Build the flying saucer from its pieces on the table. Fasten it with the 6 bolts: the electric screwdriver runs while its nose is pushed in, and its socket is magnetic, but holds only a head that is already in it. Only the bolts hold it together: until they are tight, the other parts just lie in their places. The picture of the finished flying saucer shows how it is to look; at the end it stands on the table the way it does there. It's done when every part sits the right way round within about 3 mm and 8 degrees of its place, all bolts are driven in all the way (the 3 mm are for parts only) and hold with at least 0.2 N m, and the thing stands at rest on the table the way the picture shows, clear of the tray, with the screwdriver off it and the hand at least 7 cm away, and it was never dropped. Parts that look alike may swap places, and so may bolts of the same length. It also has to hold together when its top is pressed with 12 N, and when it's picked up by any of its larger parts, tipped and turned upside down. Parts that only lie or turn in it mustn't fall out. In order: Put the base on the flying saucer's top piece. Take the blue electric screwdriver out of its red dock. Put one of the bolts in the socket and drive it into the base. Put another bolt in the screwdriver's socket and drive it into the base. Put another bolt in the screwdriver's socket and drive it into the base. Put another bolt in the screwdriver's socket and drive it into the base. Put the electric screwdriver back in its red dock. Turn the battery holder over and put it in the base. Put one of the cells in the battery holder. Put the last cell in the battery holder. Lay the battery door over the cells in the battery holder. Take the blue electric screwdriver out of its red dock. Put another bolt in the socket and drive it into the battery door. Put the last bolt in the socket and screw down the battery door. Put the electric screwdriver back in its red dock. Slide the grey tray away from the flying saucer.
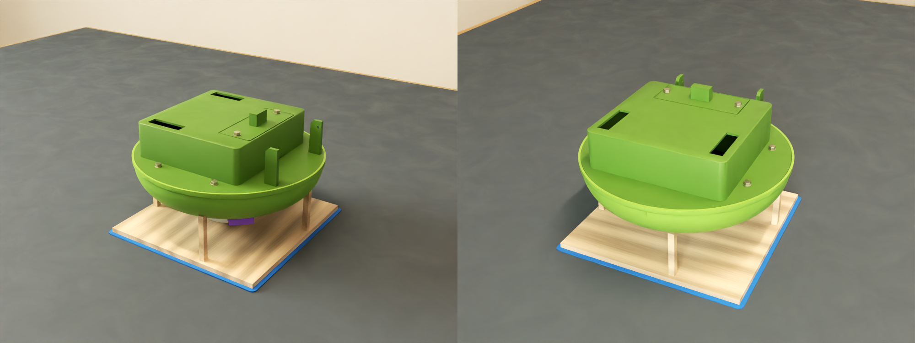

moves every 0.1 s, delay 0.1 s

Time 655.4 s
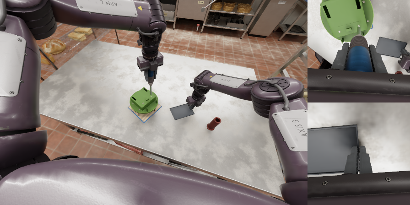C555 R567673360500600500595500531003e583561298 L497605364500600500590500543034e443514314 E510555

hold
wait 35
R502499497500499500515 L501498498500499500500
R502499497500499500506 L506497495500495500500
L512495491500489500500
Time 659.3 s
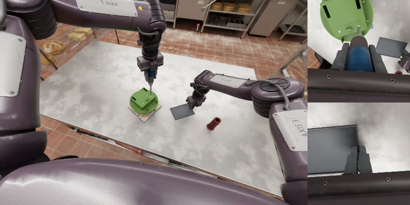C555 R568673360500600500595500531003e583560297 L497605364500600500590500543034e443514314 E510555

L523492484500479500500
L532489478500471500500
L535489476500468500500e524499499
L533490477500468500500e527494496
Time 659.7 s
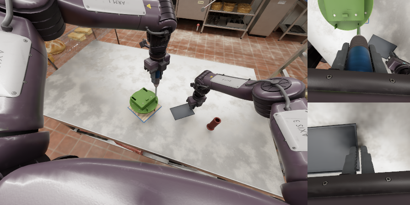C555 R568673359500600500595500532007e583560297 L507602358500600501573500568034e447515315 E510555

L525492482500475500500e522494495
L516494489500485500500
L506496495500493499500
R499498499
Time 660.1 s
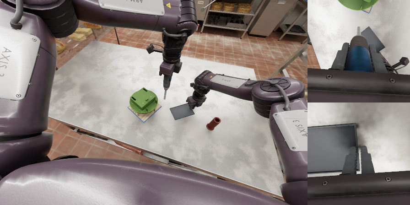C554 R568673360500600500595500532007e582561298 L518599351499600501544499590034e454513313 E510555

R499495499 L498499499
R500491497 L499499499500500500500
R503484492500502500500e509495497
R506477486500503500500
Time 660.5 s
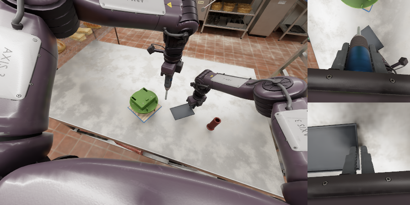C555 R568671359500600500595500532007e584559297 L519599351500600501542499591034e455513313 E510555

R511470479500504500500
R515465473499505500500
R516461469499506500500
R516461467500507500500
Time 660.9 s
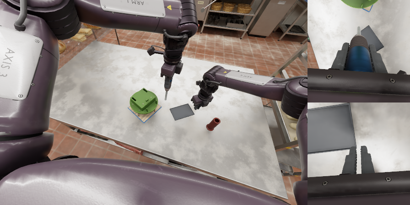C554 R573660351500600500597500526007e597552291 L518601351500600501542499591034e454514314 E510555

R517461467500507500500
R518463466499506500500
R518470464499506500500
R520479460499507500500
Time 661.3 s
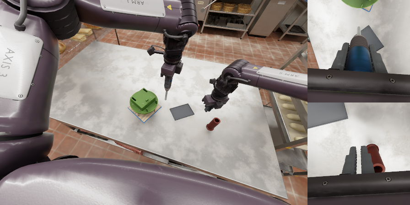C554 R580643338500600501599500517007e613543277 L518600351500600501542499591034e454514314 E510555

R522487457499507500500
R523494456499507500500e521499461
R521498458499506500500
R518499463500505500500
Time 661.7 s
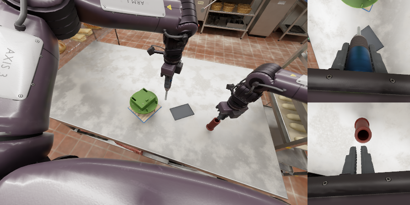C554 R590637319500600500600500506007e624541259 L518600351500600501542499591034e454514314 E510555

R513499473500504499500 L498498499
R508499483499502499500
R503499492499501500500
hold
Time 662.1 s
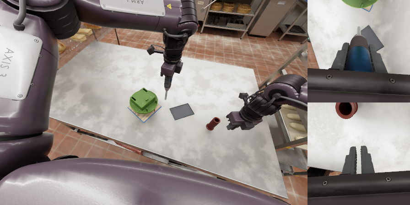C554 R597637308500600500600500500007e629543246 L518600351500600501542499591034e454514314 E510555

hold
hold
hold
hold
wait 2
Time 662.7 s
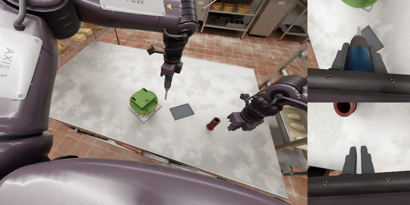C554 R597637307500600500600500500007e629543246 L518600351500600501542499591034e454514314 E510555

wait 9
B500498497
B500491486
B499479469
B499468453
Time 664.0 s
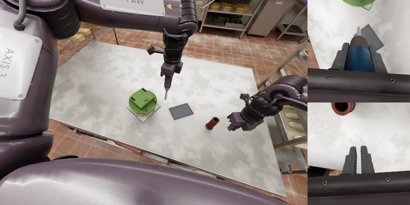C554 R598636307501600500600499500007e631543245 L519600351500600501542499591034e456514313 E510555

B498461442
B498459439
B498462443
B499469454
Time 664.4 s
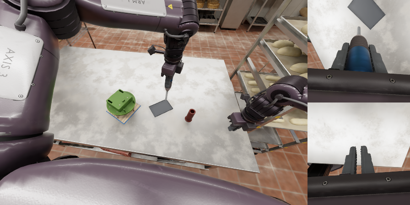C555 R597637307500600500600500500007e628543245 L519600351500600500542500591034e454514313 E510555

B499480470
B499492488
hold
hold
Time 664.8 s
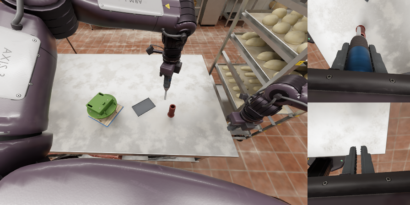C554 R595637308500600500600500500007e627543247 L517600351500600501542499591034e451514315 E510555

hold
hold
hold
hold
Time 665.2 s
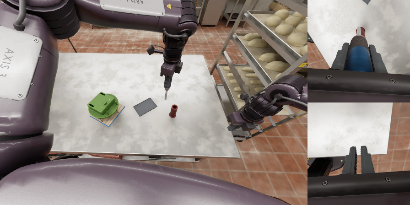C554 R597637307500600500600500500007e629543245 L518600351500600501542499591034e455514314 E510555

hold
hold
hold
hold
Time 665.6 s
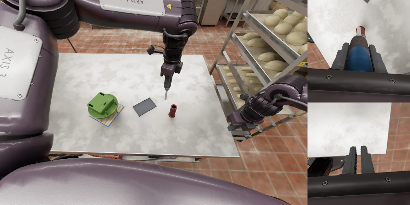C554 R597637307500600500600500500007e629543246 L518600351500600501542499591034e454514314 E510555

hold
hold
hold
hold
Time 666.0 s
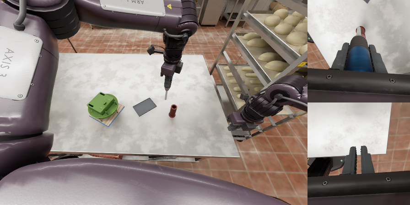C554 R597637307500600500600500500007e629543246 L518600351500600501542499591034e454514314 E510555

hold
hold
hold
hold
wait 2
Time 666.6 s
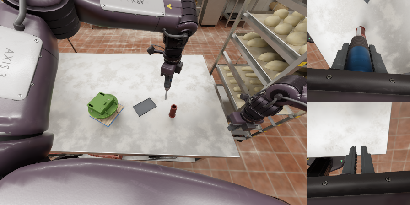C554 R597637307500600500600500500007e629543246 L518600351500600501542499591034e454514314 E510555

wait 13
L500499498
L503502497
L509506496
L516511496
L520515495
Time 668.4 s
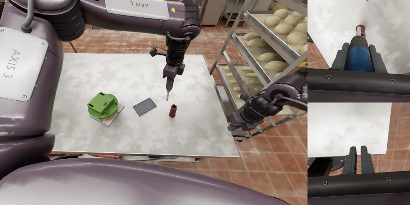C554 R597637307500600500600500500007e629543246 L522602350500600501542499591034e456515314 E510555

L522515494
L519513494
L512508496
L505504498
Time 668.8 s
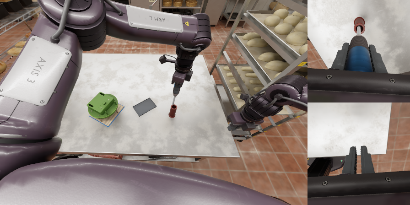C554 R597637307500600500600500500007e629543246 L531609348500600500542500591034e465520315 E510555

L501500498
hold
L499498499
hold
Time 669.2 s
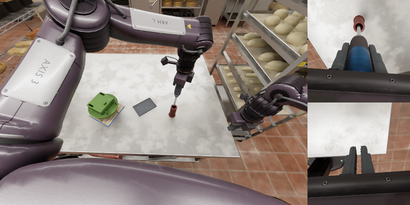C554 R597637307500600500600500500007e629543246 L532610348500600501542499591034e467521315 E510555

hold
hold
hold
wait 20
L499503498
